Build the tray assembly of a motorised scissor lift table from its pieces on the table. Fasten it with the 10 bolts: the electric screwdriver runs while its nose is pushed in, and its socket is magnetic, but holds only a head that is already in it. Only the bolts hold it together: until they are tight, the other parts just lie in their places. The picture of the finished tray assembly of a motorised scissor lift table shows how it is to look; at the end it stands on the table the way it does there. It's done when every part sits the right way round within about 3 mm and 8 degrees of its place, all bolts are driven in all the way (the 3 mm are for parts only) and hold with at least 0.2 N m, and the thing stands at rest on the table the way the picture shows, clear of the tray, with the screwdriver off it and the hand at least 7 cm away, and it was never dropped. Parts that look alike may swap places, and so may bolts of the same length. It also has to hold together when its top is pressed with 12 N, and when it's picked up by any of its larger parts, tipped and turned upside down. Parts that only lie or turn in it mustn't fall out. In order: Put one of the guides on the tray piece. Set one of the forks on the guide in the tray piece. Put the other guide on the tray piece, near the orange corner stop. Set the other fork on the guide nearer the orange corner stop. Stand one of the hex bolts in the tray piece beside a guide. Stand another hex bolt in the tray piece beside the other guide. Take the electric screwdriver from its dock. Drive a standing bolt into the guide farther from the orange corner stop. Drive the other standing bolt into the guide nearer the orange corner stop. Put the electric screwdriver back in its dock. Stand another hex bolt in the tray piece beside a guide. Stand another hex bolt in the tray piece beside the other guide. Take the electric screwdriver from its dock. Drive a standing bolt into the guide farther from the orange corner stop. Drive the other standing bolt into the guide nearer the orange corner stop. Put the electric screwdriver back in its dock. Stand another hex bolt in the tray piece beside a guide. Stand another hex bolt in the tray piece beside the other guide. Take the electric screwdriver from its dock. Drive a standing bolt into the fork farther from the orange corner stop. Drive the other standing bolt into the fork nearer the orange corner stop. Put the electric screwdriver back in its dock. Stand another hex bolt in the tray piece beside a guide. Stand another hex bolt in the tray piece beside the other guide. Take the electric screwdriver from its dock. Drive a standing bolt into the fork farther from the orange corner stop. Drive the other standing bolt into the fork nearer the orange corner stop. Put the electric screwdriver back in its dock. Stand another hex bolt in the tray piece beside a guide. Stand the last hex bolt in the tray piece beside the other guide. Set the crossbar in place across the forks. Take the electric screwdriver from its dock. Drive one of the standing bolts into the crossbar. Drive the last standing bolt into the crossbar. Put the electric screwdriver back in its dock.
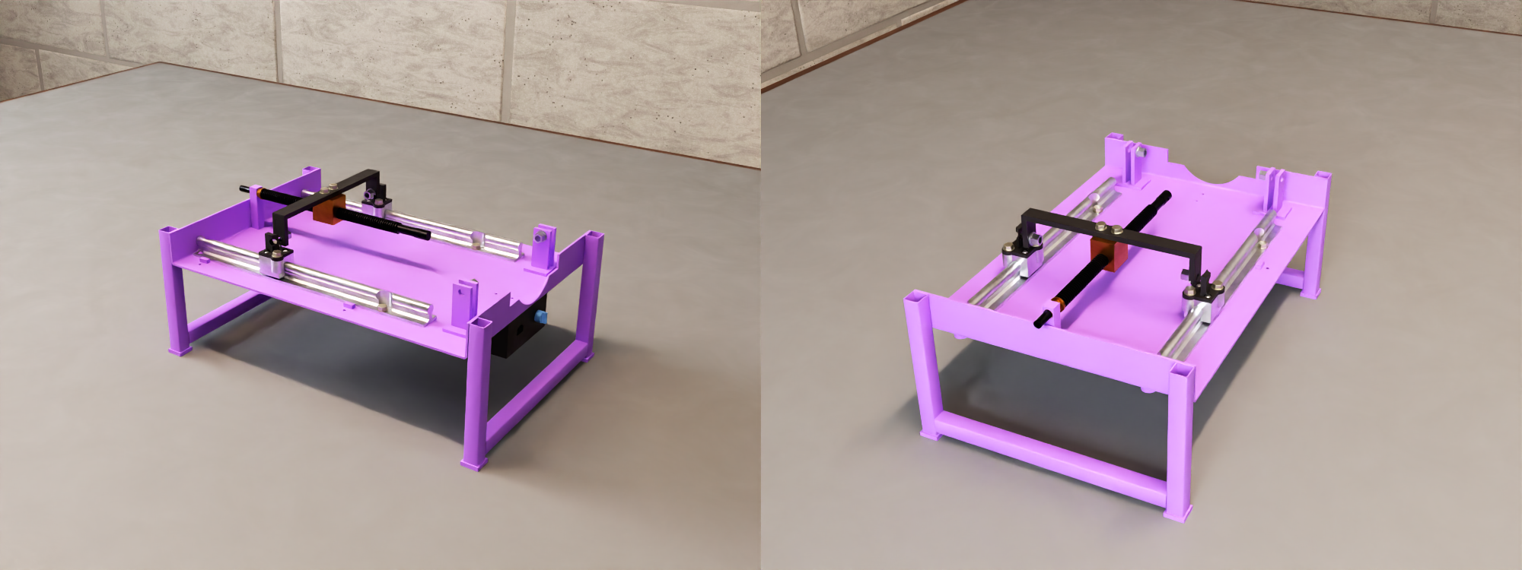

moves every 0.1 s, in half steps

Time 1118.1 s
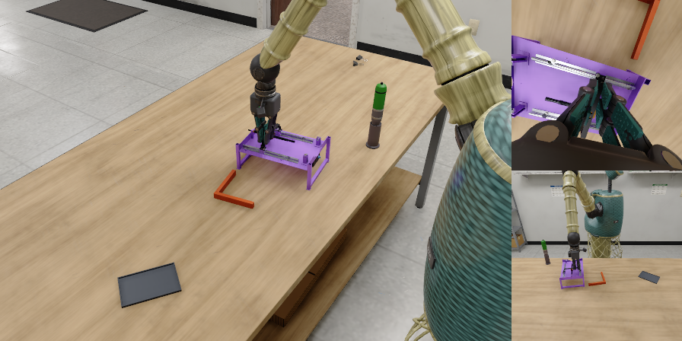C538 R504707562499600500411499546009e565552527

hold
hold
hold
R499500499500500500515
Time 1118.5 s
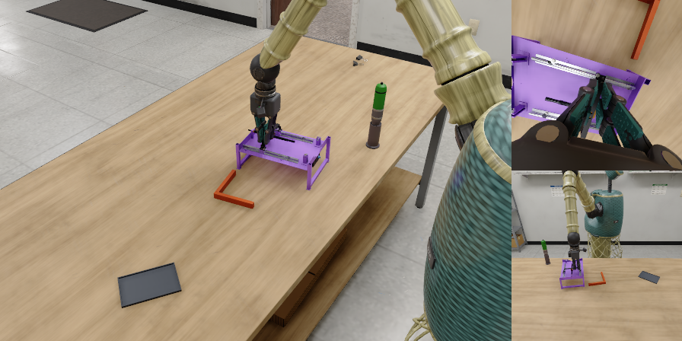C538 R504707562499600500411499546009e565552527

R499500499500500500510
hold
hold
R501498499
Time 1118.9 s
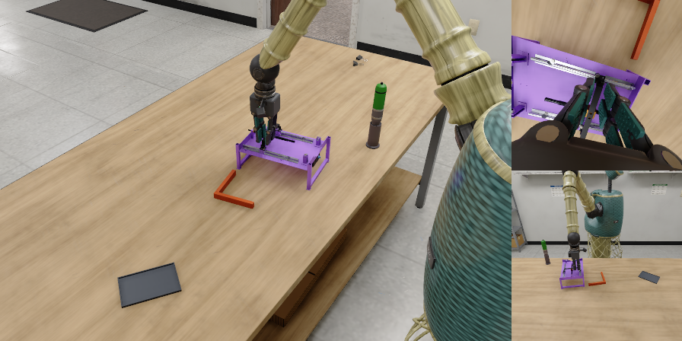C538 R504707562499600500411499546019e565552527

hold
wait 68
R501494499
R501488499500502500500
R501480499
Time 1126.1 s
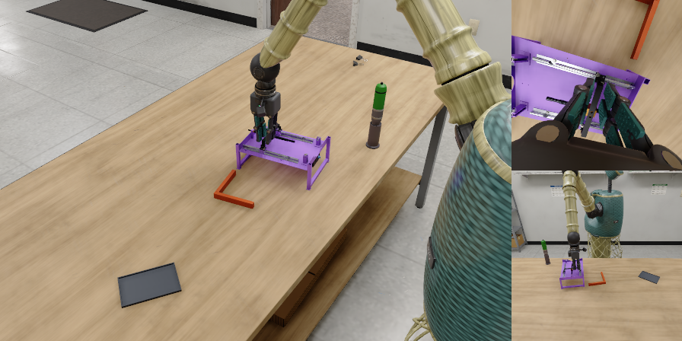C538 R504706562499600500412499547019e566551527

R504474499500506500505
R510468502500514500500
R520464506500522500500
R531460509500530500500
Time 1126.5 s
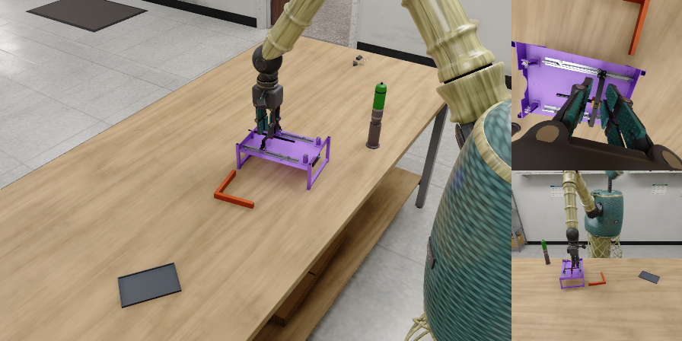C538 R507699562499600500417499556024e570546524

R539458512500538500500
R549460514500548497500
R556462515500556497505
R562462521500562500500
